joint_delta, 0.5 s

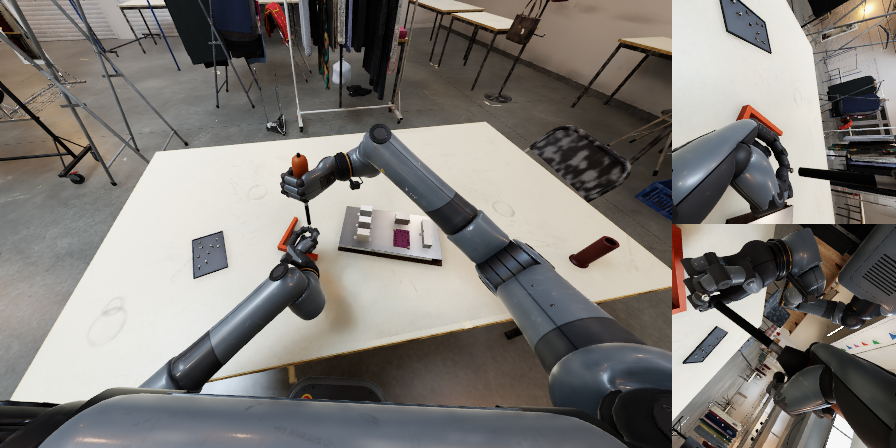R joints 50 26 -36 89 125 -64 -153, 541 151 254, 31 95 -9, -95 30 -6, 0, tips 38 57 106, 24 36 71, 6 36 70, -12 32 65. L joints -3 28 -38 124 138 62 8, 526 88 97, 92 -37 9, -35 -72 60, 0, tips 18 -40 107, 24 -50 108, 6 -44 65, -13 -42 58. Torso joints 612. Base. Camera 127 4 601, 64 2 -77, 4 -100 0

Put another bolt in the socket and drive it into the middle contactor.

R499501498500498497499500t499503498i501510485m501510488r500511488 L500500500500499500500500t501498500i500503498m500500500r500501501 B500500500
